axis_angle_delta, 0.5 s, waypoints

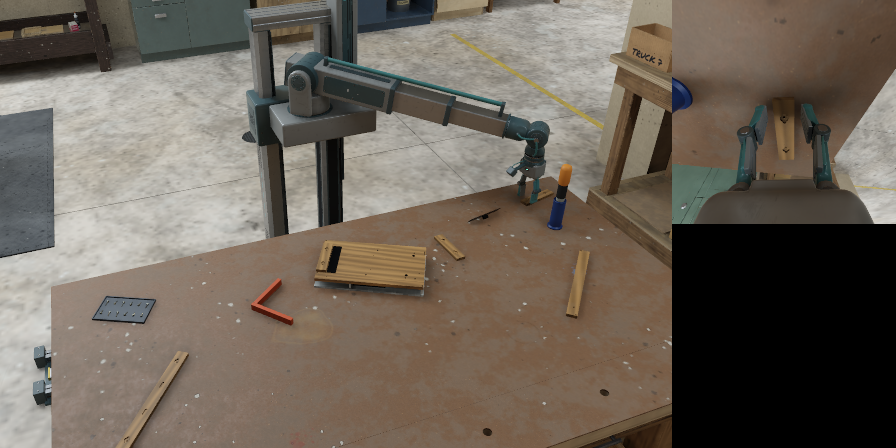R 563 600 31, 0 0 -100, -98 -21 0, 44. Base. Camera 2113 -634 1209, -78 27 -56, 34 94 -2

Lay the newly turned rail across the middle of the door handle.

position: -1.1 5.0 3.1; rotation: -0.53 -0.40 -0.75 0.7
base: 0.0 0.0 0.0
